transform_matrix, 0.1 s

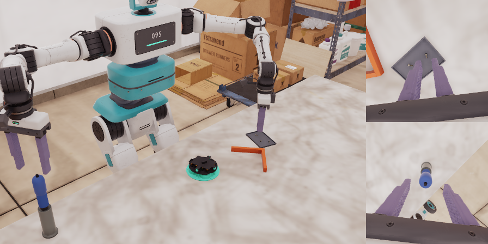R 416 -652 256, 0 0 -100, -84 -54 0, 70. L 499 264 49, 1 0 -100, -62 78 0, 22. Base. Camera 1320 -933 911, -63 58 -51, 67 74 1
right matrix: 0.540 -0.842 0.001 0.416 -0.842 -0.540 0.005 -0.652 -0.004 -0.003 -1.000 0.256; gripper: 0.070
left matrix: -0.782 -0.623 0.005 0.499 -0.623 0.782 0.000 0.264 -0.004 -0.003 -1.000 0.049; gripper: 0.022
base: 0.000 0.000 0.000

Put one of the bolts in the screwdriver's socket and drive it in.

right matrix: 0.541 -0.841 0.001 0.416 -0.841 -0.541 0.004 -0.652 -0.003 -0.003 -1.000 0.256
left matrix: -0.783 -0.622 0.005 0.499 -0.622 0.783 0.000 0.264 -0.004 -0.003 -1.000 0.049
